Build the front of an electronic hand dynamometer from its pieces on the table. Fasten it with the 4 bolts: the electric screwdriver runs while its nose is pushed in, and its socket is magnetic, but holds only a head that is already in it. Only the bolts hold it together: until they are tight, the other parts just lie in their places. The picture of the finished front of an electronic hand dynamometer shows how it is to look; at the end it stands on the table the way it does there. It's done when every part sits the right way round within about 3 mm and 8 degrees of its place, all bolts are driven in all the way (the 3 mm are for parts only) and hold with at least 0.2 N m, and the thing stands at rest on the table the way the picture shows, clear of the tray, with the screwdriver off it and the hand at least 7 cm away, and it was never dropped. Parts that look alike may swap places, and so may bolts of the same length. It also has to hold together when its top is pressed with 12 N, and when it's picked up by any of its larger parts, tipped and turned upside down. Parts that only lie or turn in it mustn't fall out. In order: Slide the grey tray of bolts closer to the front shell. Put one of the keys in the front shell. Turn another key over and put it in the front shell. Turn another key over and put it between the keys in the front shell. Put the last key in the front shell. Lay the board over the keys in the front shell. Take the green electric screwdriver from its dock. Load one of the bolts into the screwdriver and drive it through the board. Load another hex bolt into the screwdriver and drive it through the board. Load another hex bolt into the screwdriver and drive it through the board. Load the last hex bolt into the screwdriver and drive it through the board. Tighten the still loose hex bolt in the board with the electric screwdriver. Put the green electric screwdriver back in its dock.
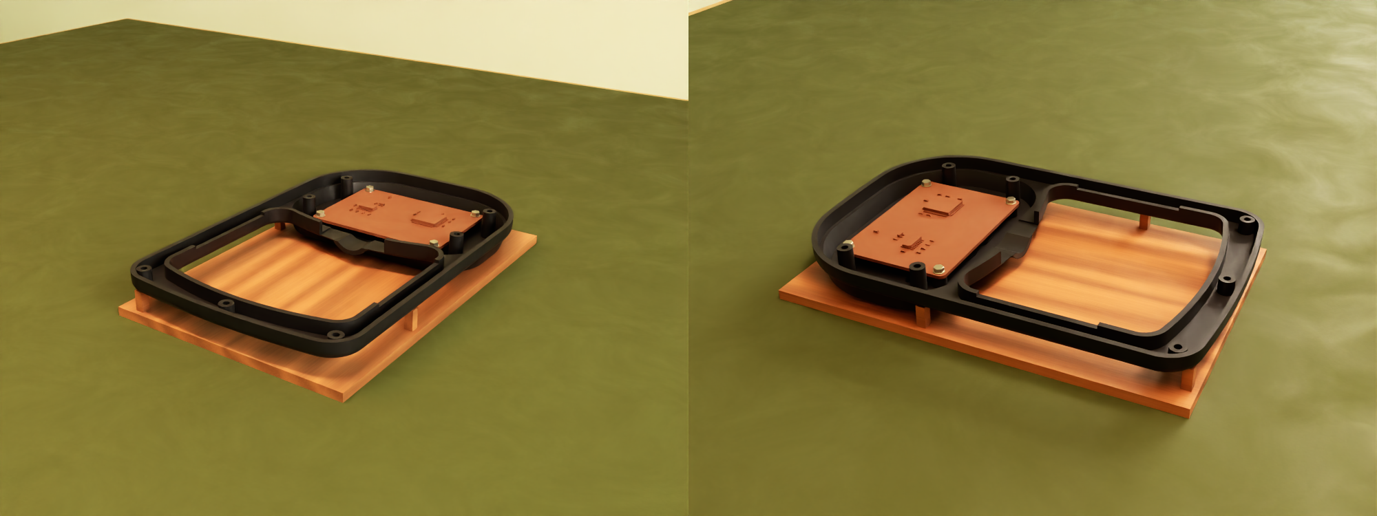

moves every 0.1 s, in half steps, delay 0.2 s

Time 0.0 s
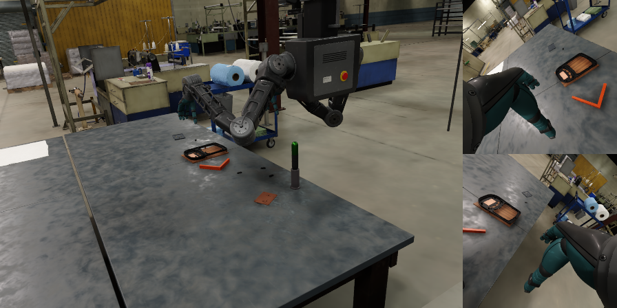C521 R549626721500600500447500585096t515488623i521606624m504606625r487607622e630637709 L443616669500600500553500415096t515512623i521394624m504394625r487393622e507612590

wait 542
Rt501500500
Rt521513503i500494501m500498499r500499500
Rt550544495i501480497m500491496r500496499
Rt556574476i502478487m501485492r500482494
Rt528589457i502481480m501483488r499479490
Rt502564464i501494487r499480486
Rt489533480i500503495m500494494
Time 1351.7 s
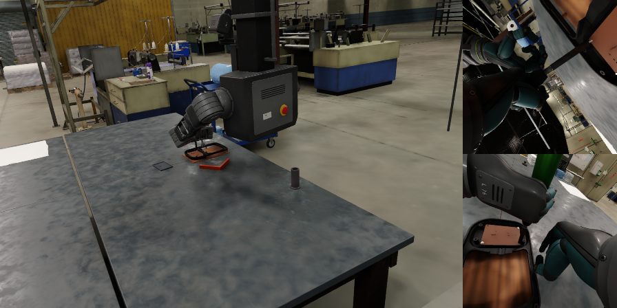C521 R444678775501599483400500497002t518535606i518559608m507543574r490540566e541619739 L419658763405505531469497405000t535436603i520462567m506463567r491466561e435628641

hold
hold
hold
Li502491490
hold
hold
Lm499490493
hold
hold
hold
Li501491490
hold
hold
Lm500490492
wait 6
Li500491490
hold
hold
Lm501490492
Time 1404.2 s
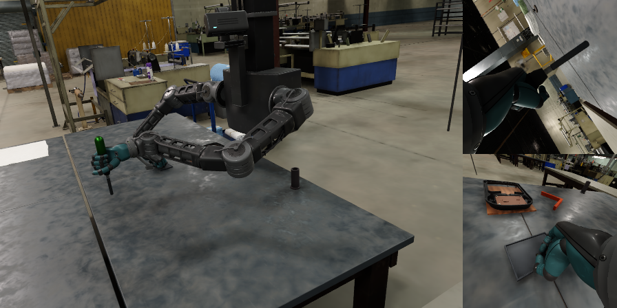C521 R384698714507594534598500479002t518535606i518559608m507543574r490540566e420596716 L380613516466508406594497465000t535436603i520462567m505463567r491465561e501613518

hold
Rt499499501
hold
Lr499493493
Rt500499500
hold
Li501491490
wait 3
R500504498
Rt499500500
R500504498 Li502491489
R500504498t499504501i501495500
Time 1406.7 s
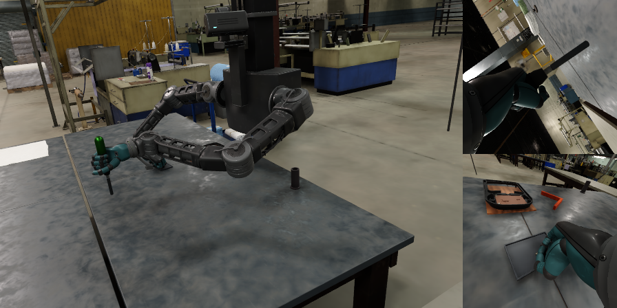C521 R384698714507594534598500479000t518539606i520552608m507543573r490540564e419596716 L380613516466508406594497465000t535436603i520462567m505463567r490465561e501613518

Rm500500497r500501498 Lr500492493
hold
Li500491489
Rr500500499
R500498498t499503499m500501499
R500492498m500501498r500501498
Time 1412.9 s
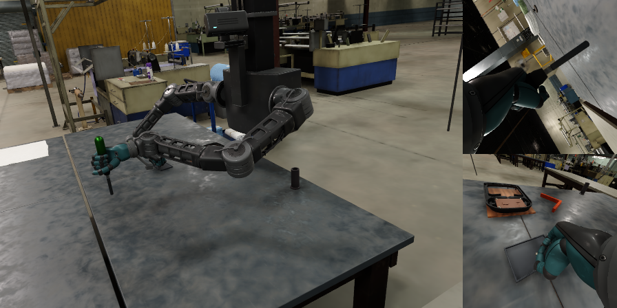C521 R384695714507594534598500479000t518539606i519552608m507544565r490542559e420593716 L380613516466508406594497465000t535436603i520462567m506463567r490466561e501613518

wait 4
Li501491490
hold
hold
hold
R500482500
R500460500
R498448490500502500500 L502502500502500500500
R499448476498506500500 L506506500504498502500i502491489
R500460454498516500500 L516514499510496506500
R503476436500528498500 L526524499517494513500
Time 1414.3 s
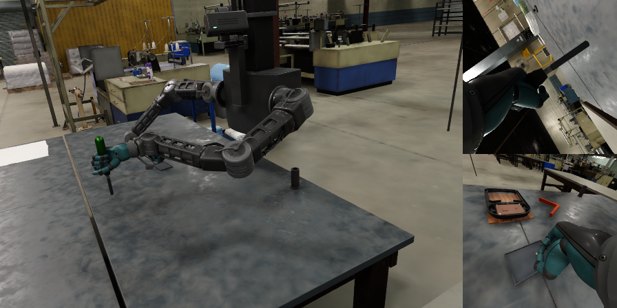C521 R384687712508594534598500478000t518539606i519552608m507544565r490542559e420588718 L380614516466508406594497466000t535436603i520462567m506463567r490466561e501614518

R508488416500536498500 L532534500521494515500
R511492404500538500500 L534538500521492515500
R511494400500538500500 L536538500521492515500m499490493
R509496398498540500500 L538538500521492517500i501491490r499492494
R509494398498540500500 L538536500521492517500
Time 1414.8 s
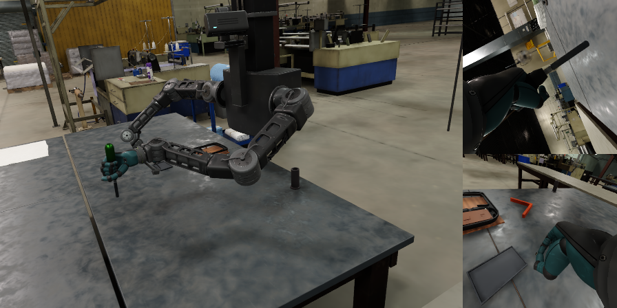C521 R386682692516594530588500453000t518539606i519552608m507544565r490542559e420587718 L387622516470519407595513472000t535436603i520462567m506463567r491466560e506621518

R509492400500540500500 L538536498521492517500
R507492400500540500500 L536536500521492517500
R507494398498538500500 L534538500521492515500e528528501
R507494398498538500500 L534536500521492515500
R505492398498540500500 L536534500521492517500i500491489m500491492
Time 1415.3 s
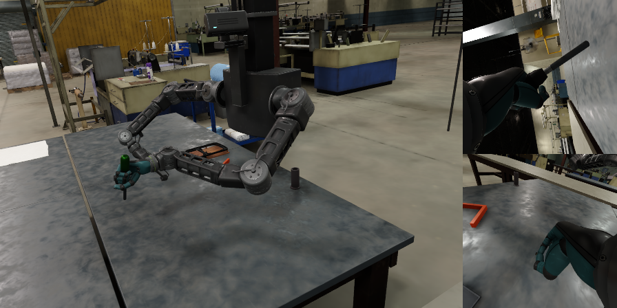C521 R389680666526594523566500425000t518539606i519552608m507544565r490542559e419591716 L397633516472532410593532482000t535436603i520462567m505463567r490465561e515631518

R505490398498540500500 L536536500523492517500
R509490400500540500500 L536538500523492515500
R509492400500540500500 L536538500521492515500
R507492400498540502500 L536538500521492517500
R507492400498538502500 L536538500521492517500
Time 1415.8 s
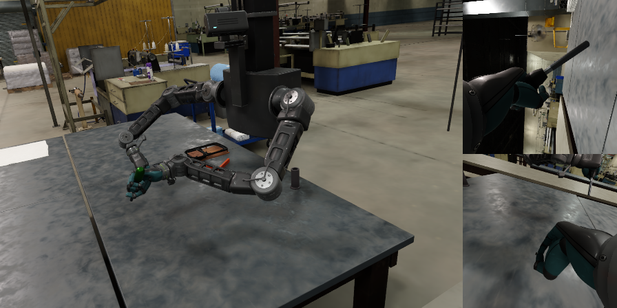C521 R391678639532594513536500407000t518539606i519552608m507544565r490542559e418595714 L407643516472545415588548497000t535436603i520462567m505463567r490465561e524639519

R509492400500538500500 L538538498521492515500r500493493e536520506
R511494400500540500500 L538538498521492515500i501491489
R509494400498540500500 L538538500521492517500
R509494402498540502500 L538540500521492517500
R511494400500540502500 L538538500523492515500
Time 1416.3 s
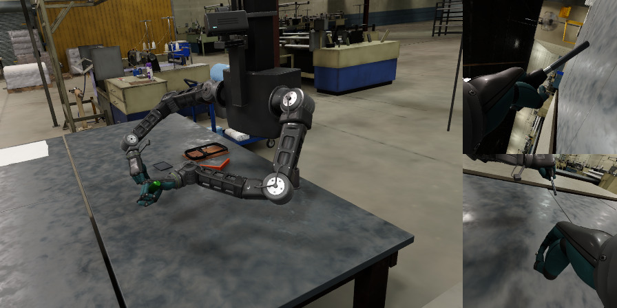C521 R393676615534594502505500400000t519539606i519552608m507544565r490542559e416602710 L416652516470555422580559511000t535436603i520462567m505463567r491465561e534645521

R511494398500540500500e484530459 L538536496521492515500m501490492
R509494396498540500500 L538538496521492515500i502491490
R509492398498540500500 L538540496521492517500e540514506
R509490402500540500500 L538540498521492517500
R508490406500538502500 L536536500519492515500
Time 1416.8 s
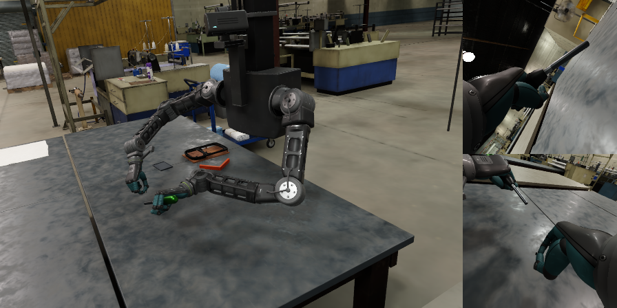C521 R395674585532594488466500406000t519539606i519552608m507544565r490542559e412610700 L427664516466565432568567530000t535436603i520462567m506463567r491466560e545650524

R506490410500536502500 L534532500519492513500
R507494428500528500500 L526526501516494511500m499490492
R506496448500520500500 L518518499512496509500i501491490
R503500474500512502500 L508508498
R500500490
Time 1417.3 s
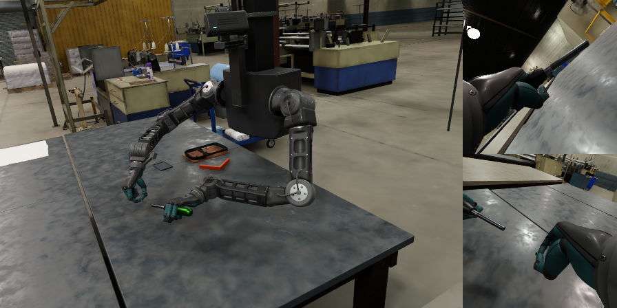C521 R397672564528594480441500419000t519539606i519552608m507544565r490542559e410622684 L435673517462571441558569544000t535436603i520462567m506463567r491466560e554653526

L500498502
Li500491490r499492494
hold
hold
hold
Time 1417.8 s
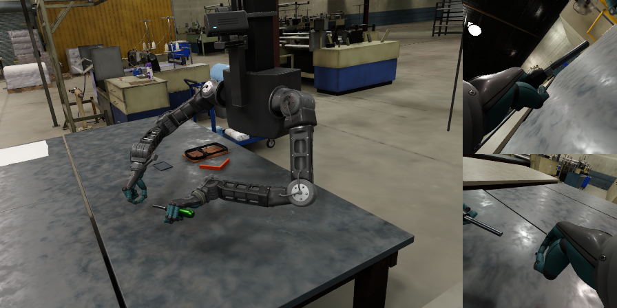C521 R398672560526594478437499422000t519539606i519552608m507544565r490542559e410624681 L436674516461571442556569546000t535436603i520462567m505463567r491465561e556654526

hold
Rt500503498 Lm500490493
hold
Li501491489
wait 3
Lr499493493
Lm500491492
Li502491489
hold
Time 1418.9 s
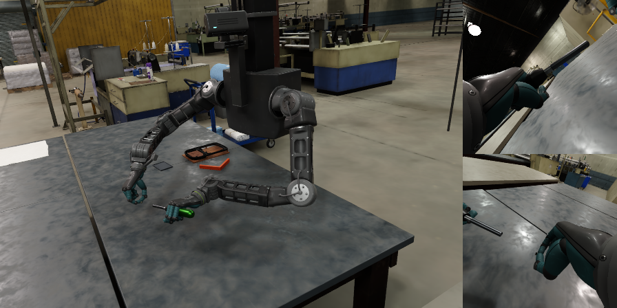C521 R398672561526594478437499422000t519539606i519552608m507544565r490542559e410624681 L436674516461571442556569546000t535436603i520462567m505463567r490465561e556654526

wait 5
Li501491490
hold
hold
hold
hold
Lr500492493
hold
hold
hold
Li500491490
hold
hold
hold
hold
Lr499492494
hold
hold
Li501491489
hold
hold
hold
Lm500490493
Li502491490
hold
hold
